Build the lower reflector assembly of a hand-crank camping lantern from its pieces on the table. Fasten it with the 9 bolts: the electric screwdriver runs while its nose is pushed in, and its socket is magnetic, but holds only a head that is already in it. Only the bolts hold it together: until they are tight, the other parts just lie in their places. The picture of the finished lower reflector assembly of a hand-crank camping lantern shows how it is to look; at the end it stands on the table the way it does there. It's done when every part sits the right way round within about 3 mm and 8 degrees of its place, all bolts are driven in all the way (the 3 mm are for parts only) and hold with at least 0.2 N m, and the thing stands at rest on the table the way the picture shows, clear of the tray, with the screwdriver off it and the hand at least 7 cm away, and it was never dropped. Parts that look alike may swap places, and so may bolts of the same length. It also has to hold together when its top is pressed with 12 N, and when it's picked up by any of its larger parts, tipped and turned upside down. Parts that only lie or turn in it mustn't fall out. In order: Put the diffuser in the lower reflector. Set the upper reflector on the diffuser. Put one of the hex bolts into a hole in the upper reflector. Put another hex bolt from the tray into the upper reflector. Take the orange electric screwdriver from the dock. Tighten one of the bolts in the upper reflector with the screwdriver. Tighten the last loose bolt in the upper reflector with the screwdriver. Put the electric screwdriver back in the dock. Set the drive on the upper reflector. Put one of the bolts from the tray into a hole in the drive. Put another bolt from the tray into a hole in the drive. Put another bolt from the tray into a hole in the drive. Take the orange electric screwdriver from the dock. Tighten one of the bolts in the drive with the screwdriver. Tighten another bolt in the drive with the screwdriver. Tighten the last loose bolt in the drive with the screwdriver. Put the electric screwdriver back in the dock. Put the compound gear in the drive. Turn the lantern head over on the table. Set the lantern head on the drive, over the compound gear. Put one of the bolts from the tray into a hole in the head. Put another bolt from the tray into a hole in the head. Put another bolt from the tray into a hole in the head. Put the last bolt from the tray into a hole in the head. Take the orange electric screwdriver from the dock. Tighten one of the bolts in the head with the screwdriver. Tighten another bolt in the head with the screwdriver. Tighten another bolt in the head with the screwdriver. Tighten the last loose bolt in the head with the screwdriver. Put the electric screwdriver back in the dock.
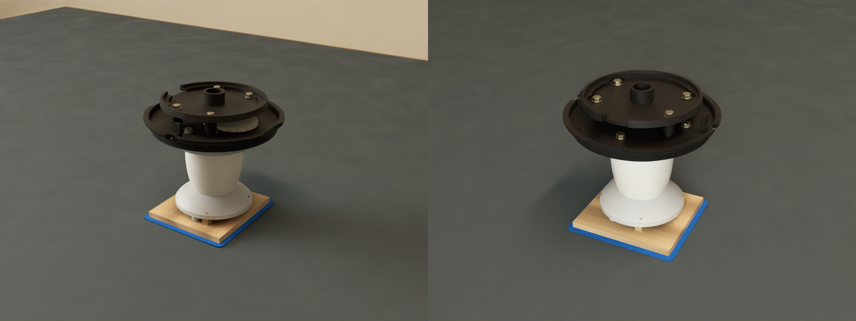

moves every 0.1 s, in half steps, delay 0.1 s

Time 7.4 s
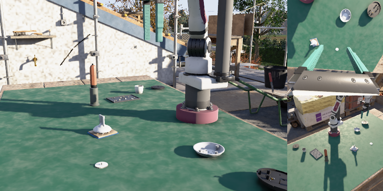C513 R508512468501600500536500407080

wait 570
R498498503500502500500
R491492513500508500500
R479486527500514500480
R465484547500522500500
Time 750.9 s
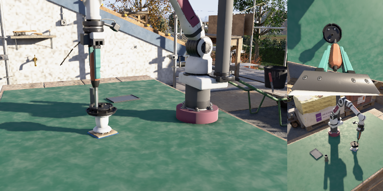C513 R461544499499600501553502415029

R500502500
R500502500
hold
R502502501498500499500
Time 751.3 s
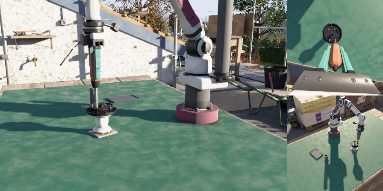C513 R461544499499600502553502415029

R501502503
R501502503496500499500
R501502506
R501502506498500499500
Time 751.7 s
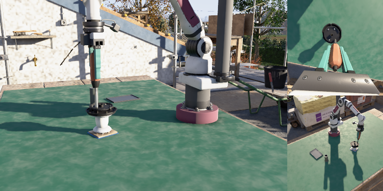C513 R461544500499600499553500415029

R501502503498500499500
hold
hold
R500498500
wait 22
R500500500
R500504500
R500508500
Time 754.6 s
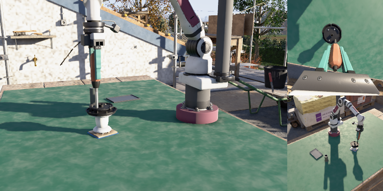C513 R461545500500600498553499415029

R500510500
hold
R500506500
hold
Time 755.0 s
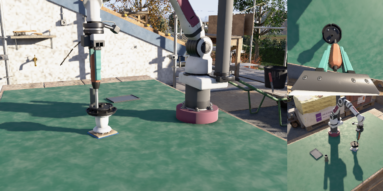C513 R461545500500600498553499415029

R500508500
R500508500498500499500
R500508500
hold
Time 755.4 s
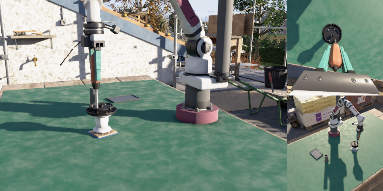C513 R461545500500600498553498415029

R500508500
hold
R500508500
R500510500
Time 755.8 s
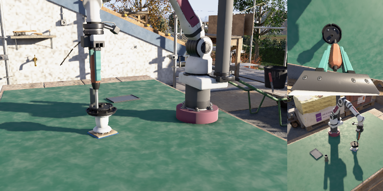C513 R461546500500600498553498415029

hold
hold
hold
hold
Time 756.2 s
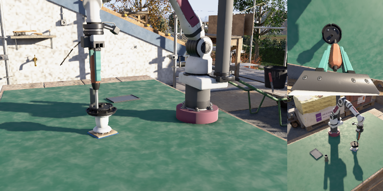C513 R461546500500600498553498415029

hold
hold
R501508498
hold
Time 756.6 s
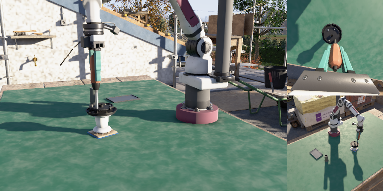C513 R461546500500600498553498415029

hold
R500510500
hold
hold
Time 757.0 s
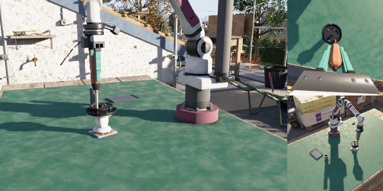C513 R461546500500600498553498415029

hold
hold
hold
hold
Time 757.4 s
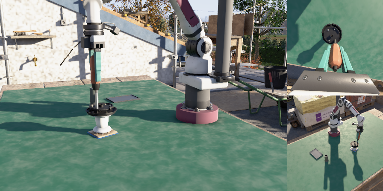C513 R461546500500600498553498415029

hold
hold
hold
hold
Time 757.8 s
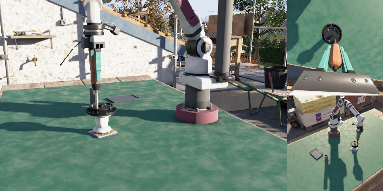C513 R461546500500600498553498415029

R500510500
hold
R500508500
hold
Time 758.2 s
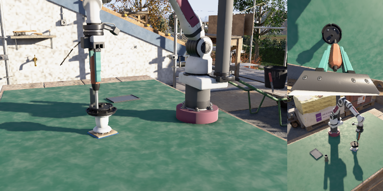C513 R461547500500600498554498416029

hold
hold
hold
R500510500
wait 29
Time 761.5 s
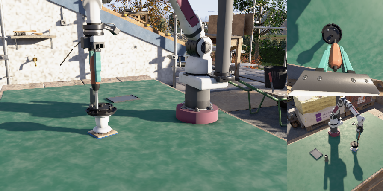C513 R461547500500600498553498415029

hold
hold
hold
hold
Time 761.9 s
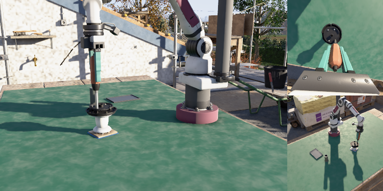C513 R461547500500600498553498415029

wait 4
R499508502498500499500
R498502506493500495500
R494498513488500492500
R489500519481500485500
R484506523476500481500
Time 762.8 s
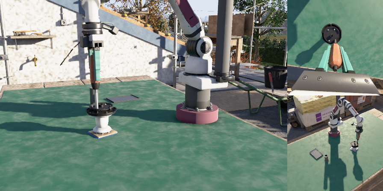C513 R460546502505599491553490416029

R483510527473500479500
R482512529471500478500
R483512527471500478500
R485512526478500482500
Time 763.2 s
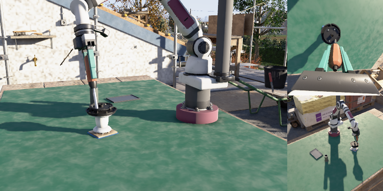C513 R456547507520593469549463421029

R489508519486500488500
R490504515495500494500
R493496510500500500500
R497488505503500502500
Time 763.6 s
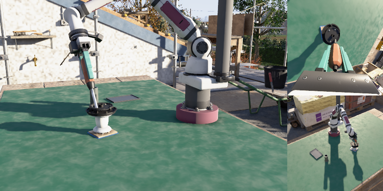C513 R453548511527588460546452425029

R500484500503500502500
R501480496508502503500
R503476492516504509500
R505474486526506515500
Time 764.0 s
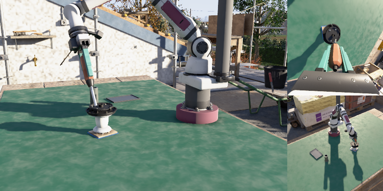C513 R453545511524590465547457423028

R505474482539510522500
R508478478542512524500
R506488480536510525500
R506494485525506520500
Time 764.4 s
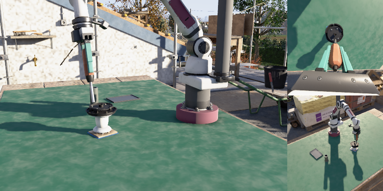C513 R455541507507599490545488412029

R504498491515504510500
R503500495505502503500
hold
hold
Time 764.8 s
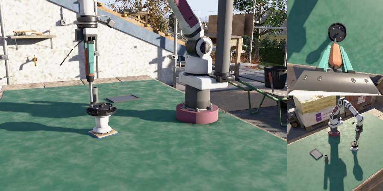C513 R455541506500600500543500410029

hold
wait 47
R500500500502496501500
R500502500502484501500
R500502500500474500500
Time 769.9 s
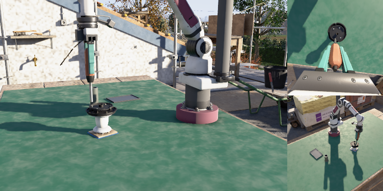C513 R455541506499600500546500411029

R500504500500472500500
R502504501500472500500
R502504501500470500500
R501504503500470500500
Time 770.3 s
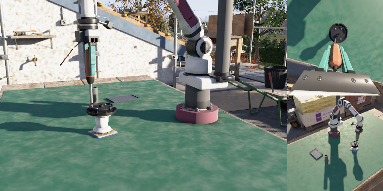C513 R456542506500600500563500423029

R502504501502470501500
R500502500502474501500
R500500500
hold
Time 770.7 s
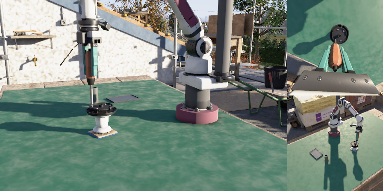C513 R456543506499600500577501437029

hold
hold
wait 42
R502500501499500502500
hold
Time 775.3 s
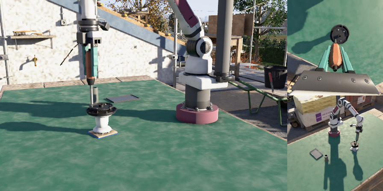C513 R456543506499600500577501437029

R502500501497500501500
R502502501497500501500
hold
R500502500
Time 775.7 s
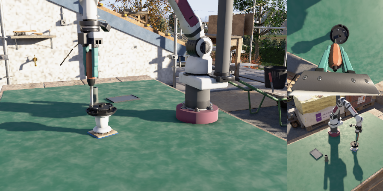C513 R456544506498600498577501437029

hold
hold
R500500500
hold
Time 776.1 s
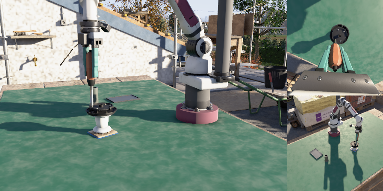C513 R456544506498600498577500437029

R501500498502500501500
R501498498503500502500
R501498498
R501498498502500501500
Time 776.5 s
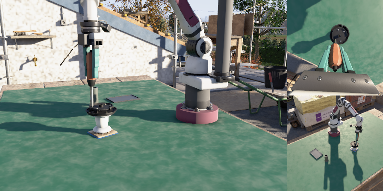C513 R456544506497600500577502437029

R502498497
R502500497502500501500
hold
hold
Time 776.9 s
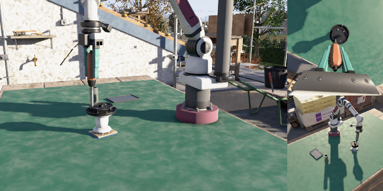C513 R457544505497600501577503437029

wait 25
R500500500
R500504500
R500508500
R500512500
hold
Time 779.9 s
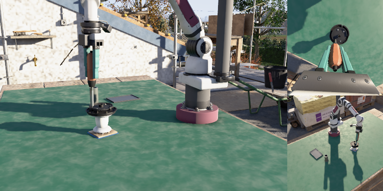C513 R457545505497600501577503437029

hold
R500508500
hold
R500508500
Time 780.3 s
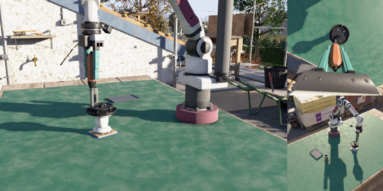C513 R457546505497600501577503437029

R500508500
hold
R500510500
hold
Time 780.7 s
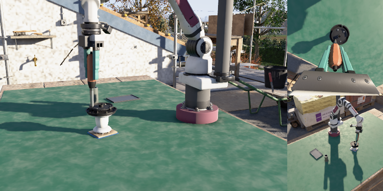C513 R457546505496600501577503437029

R500508500
hold
hold
hold
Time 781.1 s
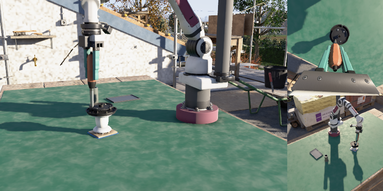C513 R457546505496600501577503437029

hold
R500508500
hold
R500508500
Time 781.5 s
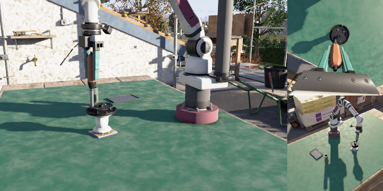C513 R457546505497600501577503437029

hold
R500510500
hold
hold
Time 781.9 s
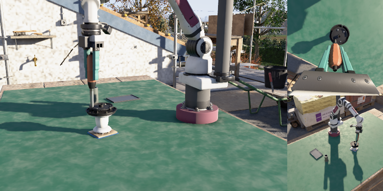C513 R457546505497600501577503437029

R500508500
hold
hold
R500508500
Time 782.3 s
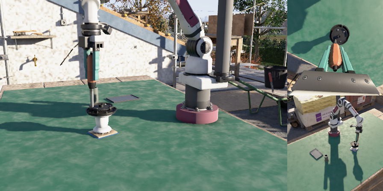C513 R457546505497600501577503437029

hold
R500508500
hold
R500508500
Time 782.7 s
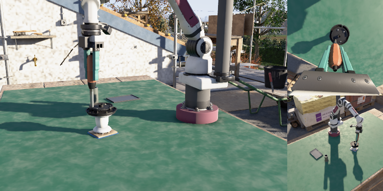C513 R457546505497600501577503437029

hold
R500508500
hold
R500508500
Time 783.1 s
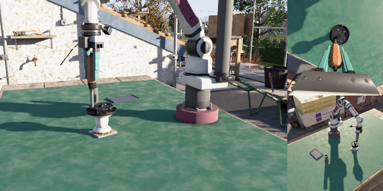C513 R457546505497600501577503437029

hold
R500510500
hold
R500508500
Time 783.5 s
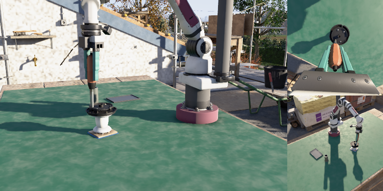C513 R457547505497600501577503437029

hold
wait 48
R501506498502500501500
R503500495507500505500
R505498489512500508500
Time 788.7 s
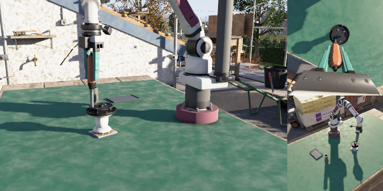C513 R457546505495600503577506437029

R510500482519500511500
R513504475527500514500
R515508471530502516500
R515510471532502517500
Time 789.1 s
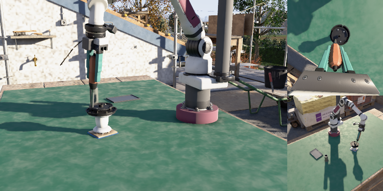C513 R459546500485596522575526439029

R515512471530500516500
R513510475525500513500
R509508480519500508500
R509502484509500504500
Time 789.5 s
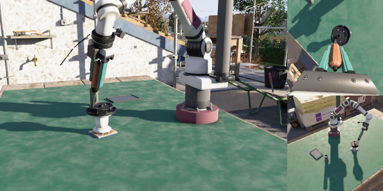C513 R462548495476588541571545446029

R505496489
R503488495496500499500
R500482500
R498474506498504499500
